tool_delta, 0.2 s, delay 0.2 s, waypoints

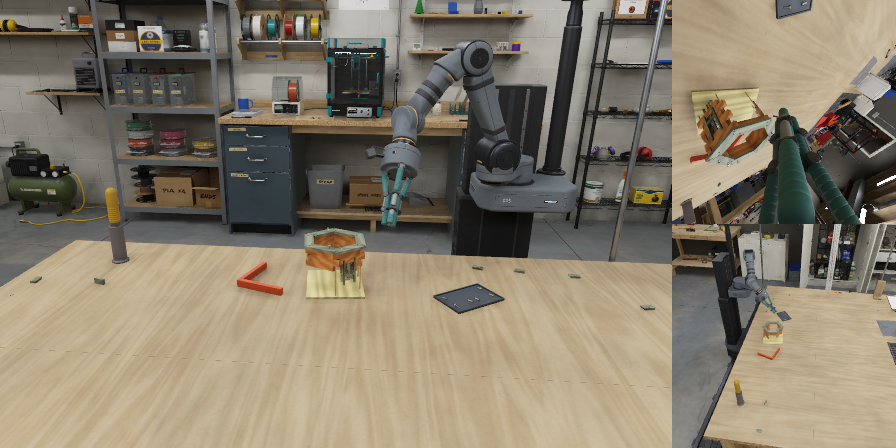R 137 413 1200, -20 76 -62, 88 -13 -45, 8. Base. Camera 595, 0 33 94, 100 0 0

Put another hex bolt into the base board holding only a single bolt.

R488432472496463519498 B500499500
